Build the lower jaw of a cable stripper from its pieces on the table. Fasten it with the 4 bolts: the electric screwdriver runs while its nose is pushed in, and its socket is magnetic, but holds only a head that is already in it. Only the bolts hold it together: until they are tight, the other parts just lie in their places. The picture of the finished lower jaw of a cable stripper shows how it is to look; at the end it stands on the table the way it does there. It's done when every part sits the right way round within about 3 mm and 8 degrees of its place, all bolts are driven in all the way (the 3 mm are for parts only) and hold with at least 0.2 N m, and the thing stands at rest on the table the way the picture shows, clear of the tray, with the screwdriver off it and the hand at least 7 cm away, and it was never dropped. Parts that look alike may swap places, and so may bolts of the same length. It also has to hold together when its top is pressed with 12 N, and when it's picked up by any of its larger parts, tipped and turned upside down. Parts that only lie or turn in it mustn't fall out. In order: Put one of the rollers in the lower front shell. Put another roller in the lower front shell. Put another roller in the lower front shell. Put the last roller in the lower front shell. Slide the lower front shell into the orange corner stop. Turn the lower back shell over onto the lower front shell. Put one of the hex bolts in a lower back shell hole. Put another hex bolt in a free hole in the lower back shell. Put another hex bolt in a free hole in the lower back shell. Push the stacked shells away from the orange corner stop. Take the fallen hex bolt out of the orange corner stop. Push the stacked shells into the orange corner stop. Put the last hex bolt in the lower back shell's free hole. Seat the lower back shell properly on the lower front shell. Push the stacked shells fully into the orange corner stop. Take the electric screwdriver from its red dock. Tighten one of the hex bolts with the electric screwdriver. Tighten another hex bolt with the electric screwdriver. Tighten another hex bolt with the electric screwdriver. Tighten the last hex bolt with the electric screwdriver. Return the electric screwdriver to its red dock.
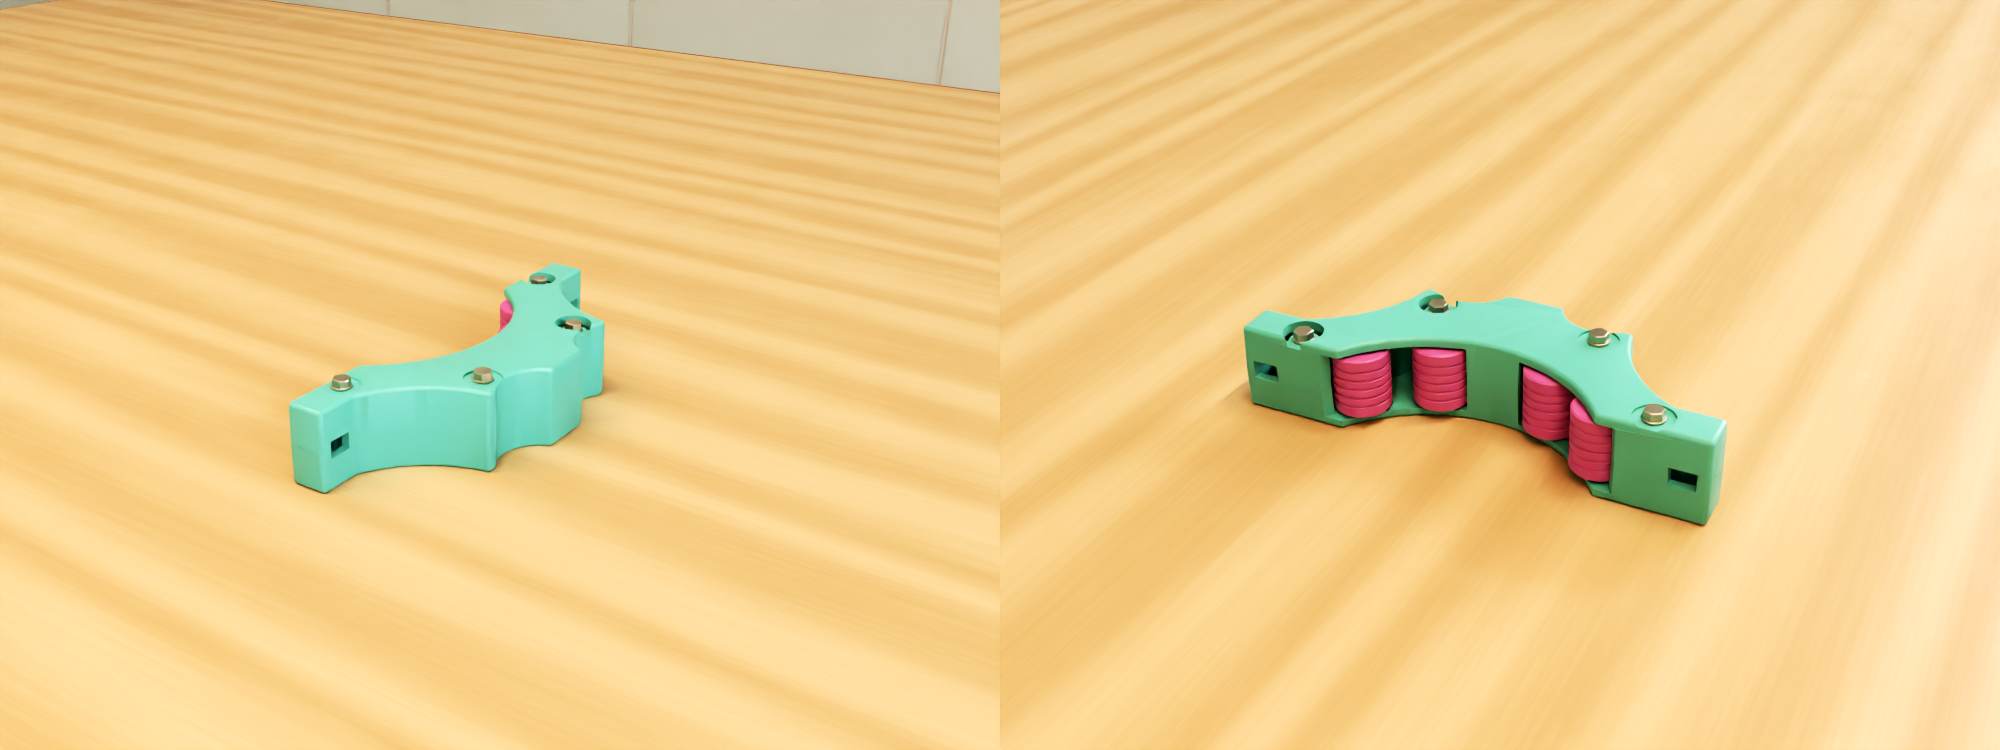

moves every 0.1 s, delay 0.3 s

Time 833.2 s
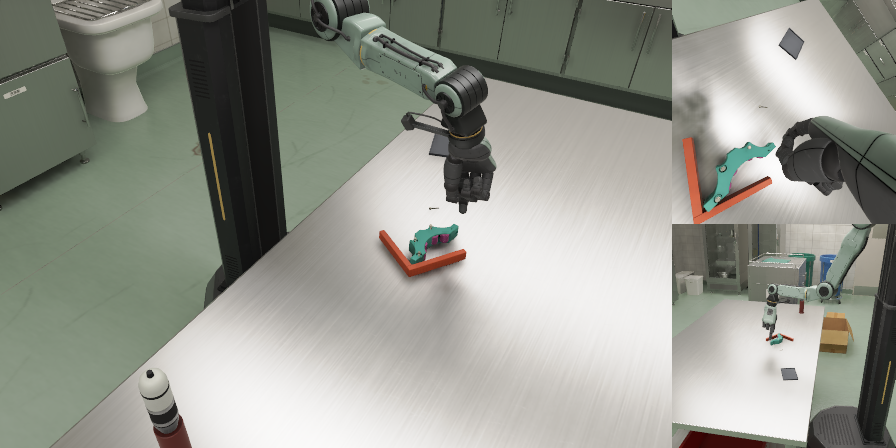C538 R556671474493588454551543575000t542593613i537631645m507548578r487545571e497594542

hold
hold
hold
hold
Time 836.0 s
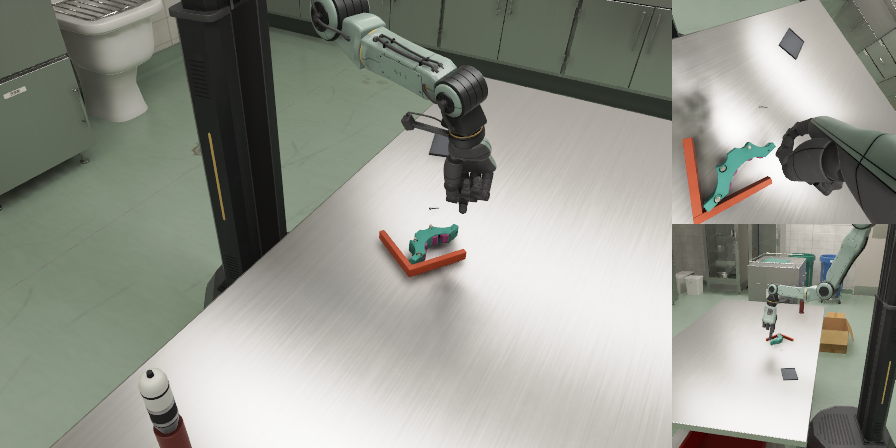C538 R556671474493588454551543575000t542593613i537631645m507548578r487545571e497594542

hold
hold
hold
hold
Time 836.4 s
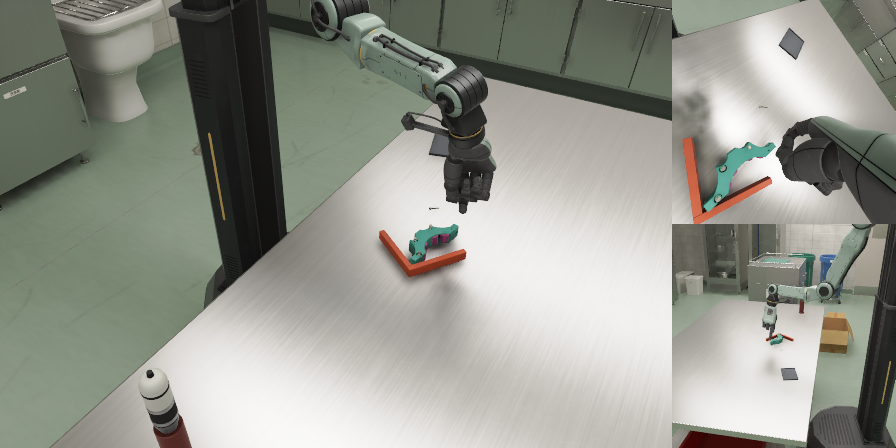C538 R556671474493588454551543575000t542593613i537631645m507548578r487545571e497594542

hold
hold
hold
hold
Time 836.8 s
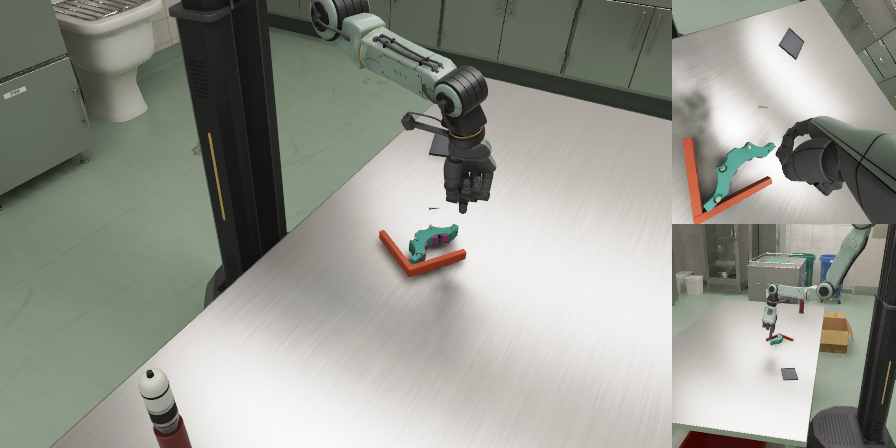C538 R556671474493588454551543575000t542593613i537631645m507548578r487545571e497594542

hold
hold
hold
hold
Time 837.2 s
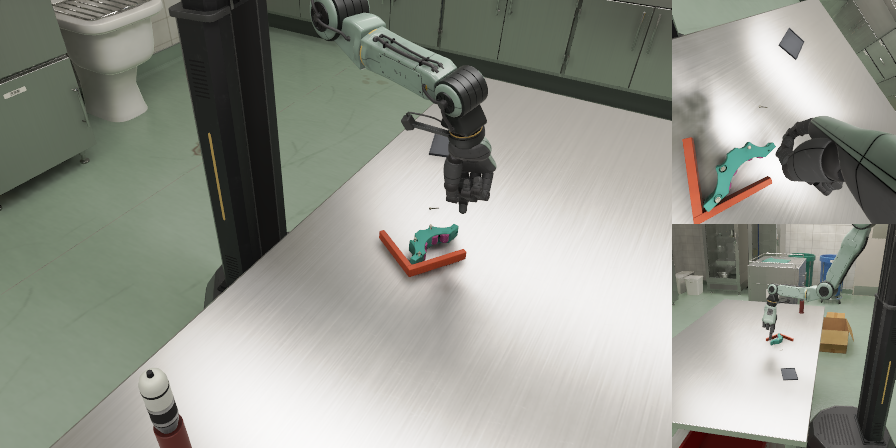C538 R556671474493588454551543575000t542593613i537631645m507548578r487545571e497594542

hold
hold
Rt499493509i497500501
Rt496469527i492498502m500501504r500500502
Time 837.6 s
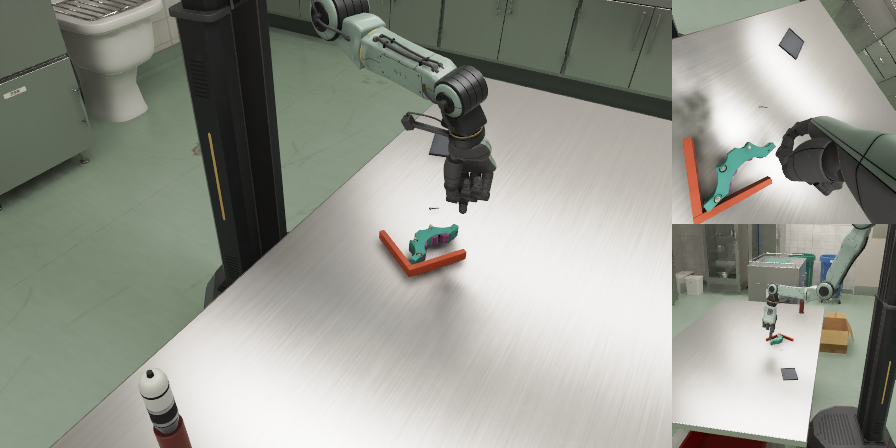C538 R556671474493588454551543575000t542593613i537631645m507548578r487545571e497594542

Rt488425537i490495503m501502508r500501505
Rt484414524i488494502m501502508r500501505
Rt485439507m501502506r500502505
Rt489464496i495498501m500502505r500502505
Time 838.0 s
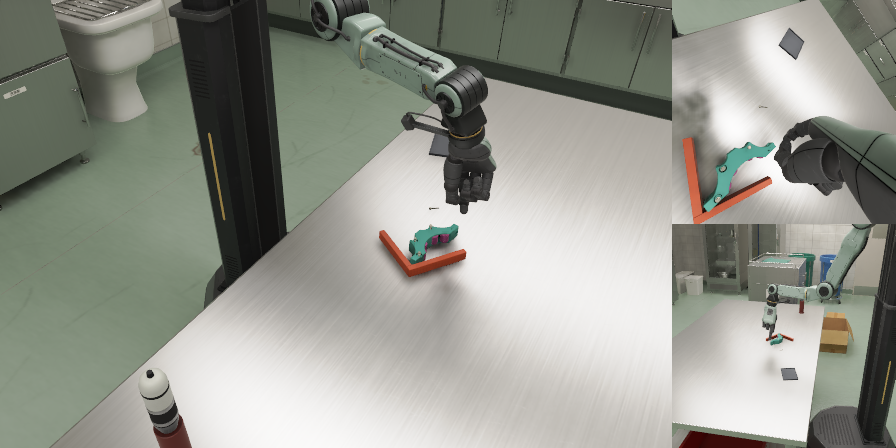C538 R556671474493588454551543575000t541582626i533631646m507549579r487545571e497594542

Rt494483496m500502503
Rt497490497
Rt499496499i499499500
hold
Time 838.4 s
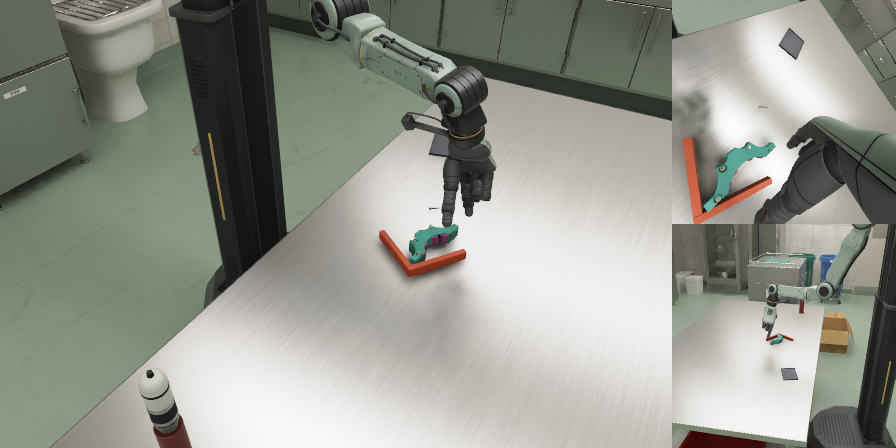C538 R556671474493588454551543575076t521493649i521626648m508552589r487548579e497594542

hold
hold
hold
hold
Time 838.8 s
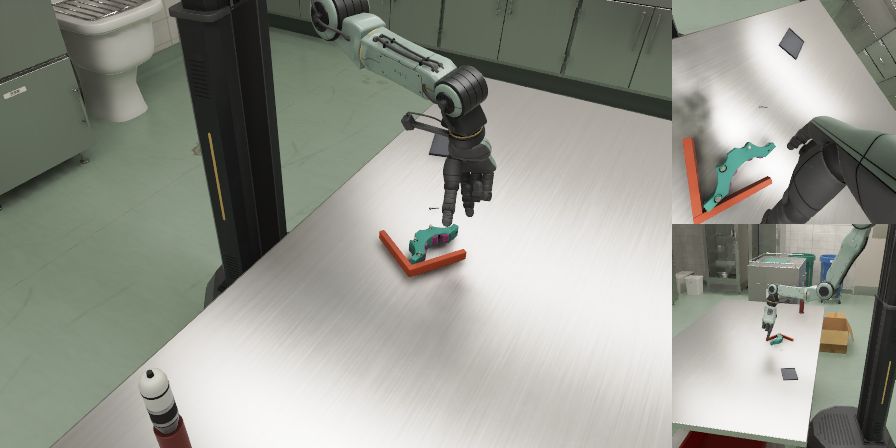C538 R556671474493588454551543575082t520487647i520625648m508552589r487548580e497594542

R500498500501502500500
R501495499501504499500t500501501i500493502
R502488498502508499500t500505501i500489502
R502482498503512499500t500508501i500487501
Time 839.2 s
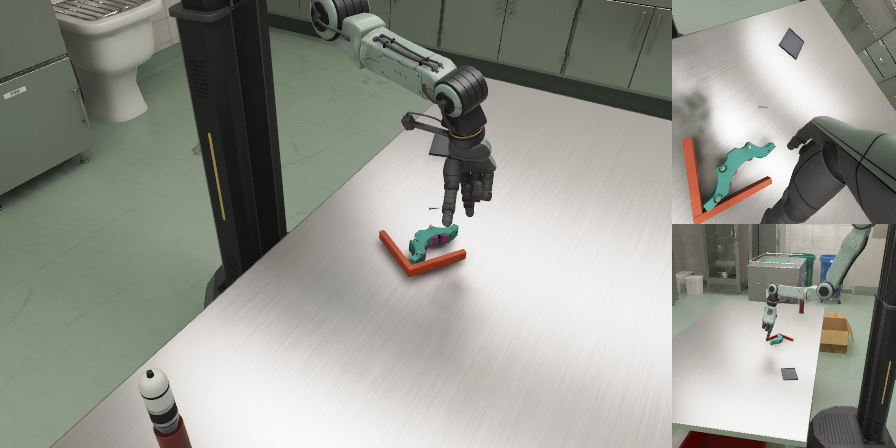C538 R556671474493588454551543574082t520487647i520625648m508552589r487548580e498594542

R503478496503516499500t500510501i500489500
R502478497504517499500t500510501i500490500
R503477496504518498500i500490497
R504476495504518498500t500504498i500490491
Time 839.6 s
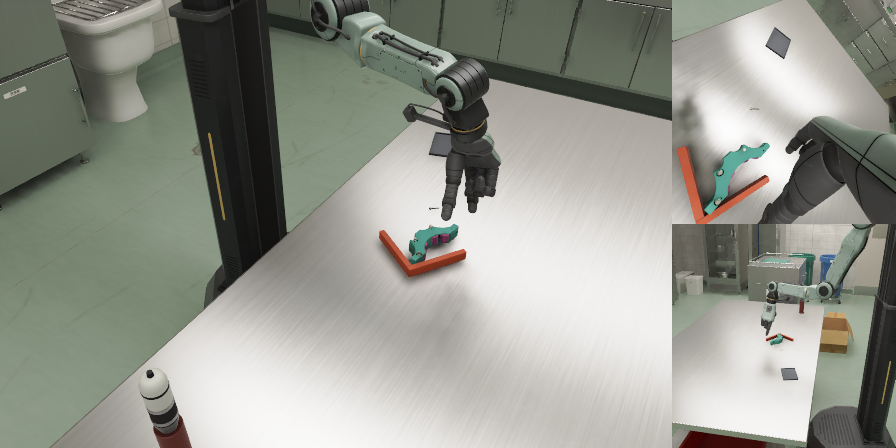C538 R557665473488590458562540567070t520492648i520611650m508552589r487548580e498594541

R504476495504517498500t500503498i501491486
R503476496504517498500t499506499i502492484
R503476496504518497500t500508499i502492490
R502475496503518497500t500509495i502491496
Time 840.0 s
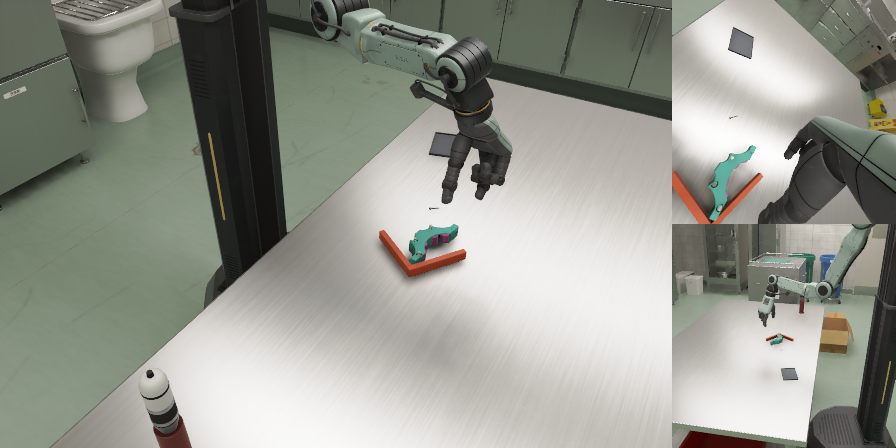C538 R558654472480593468580534550052t520503649i520596643m508552589r487548580e498593539

R502475496503518497500t501511487i501490499
R502476496503518497500t502511482i501490500
R501477495503517497500t502510486i501490500
R501477496502517496500t501509493i500495500
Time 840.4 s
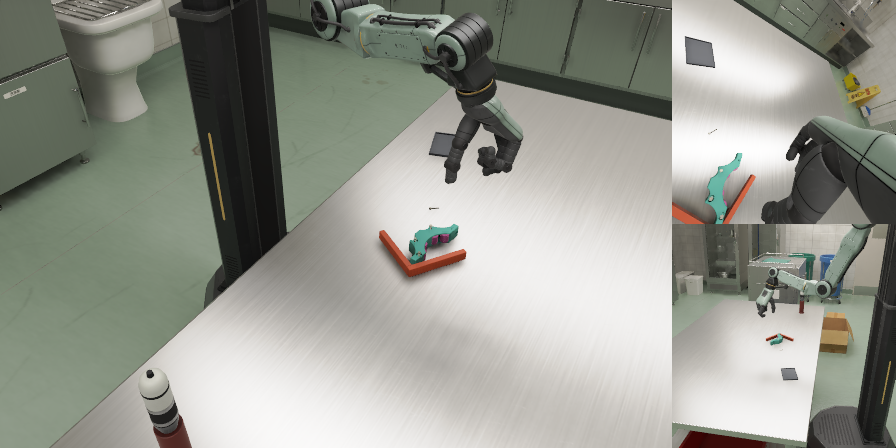C538 R559644471477595480592528528036t520513645i523584631m508552589r487548580e497593538

R501477496502518496500t501509498i501495500
R500477497502518496500t500507499i500496500
R501476497502517496500t500507500
R502476497501517496500t500508500i500498500
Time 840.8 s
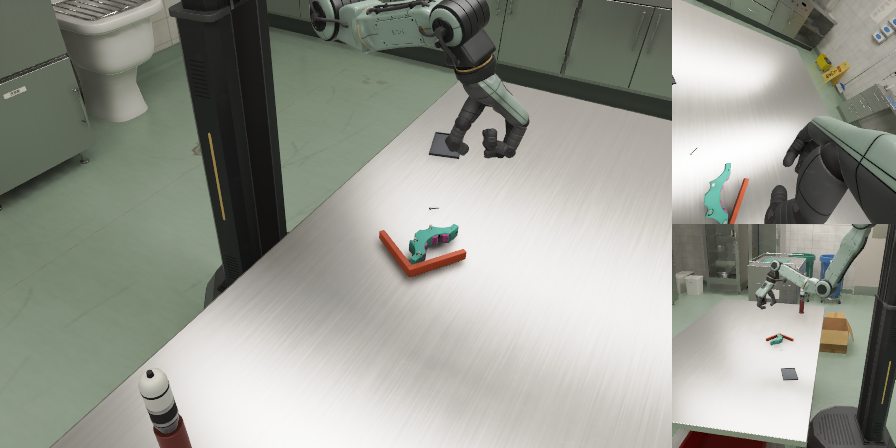C538 R560633469478597490597522503017t522527629i524574631m508552589r487548580e497593538

R501475497501518496500t500509500
R500476498501517496500t500501499i500496499m500500499r500501499
R501478498500516496500t501505497i502492496m500500497r500500497
R501480498500514497500t501510494i502488493m500500496r500500496
